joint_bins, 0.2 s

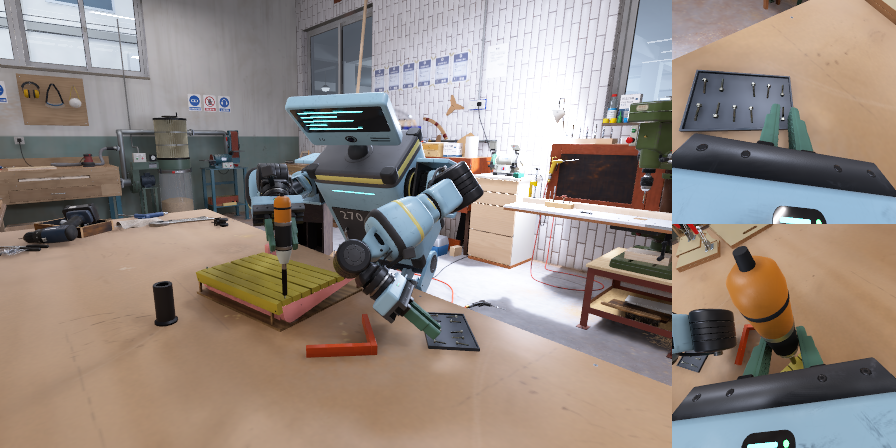R joints 115 -9 -54 57 -124 58 3, 701 179 944, 50 65 -57, 79 -61 0, 35. L joints 138 33 -129 71 -101 105 141, 583 461 791, -25 76 -61, 95 32 0, 13. Torso joints 263. Base. Camera 1240 719 1153, -78 -59 -22, -60 80 0

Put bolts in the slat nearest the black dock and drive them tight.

128 129 128 128 128 128 128 0 128 128 128 128 128 128 128 30 128 128 128 128
